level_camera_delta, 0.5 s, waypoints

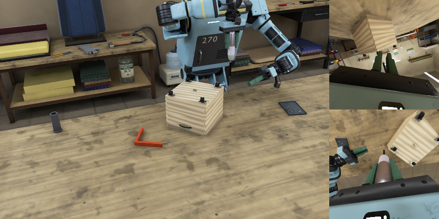R 294 475 1501, 0 100 0, -95 0 -31, 32. L 406 681 1517, -87 30 -38, 21 -48 -85, 13. Base. Camera 1622, -2 47 88, 100 5 0

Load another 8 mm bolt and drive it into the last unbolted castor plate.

R464529501500500500468 L555527502418548434497 B500500500
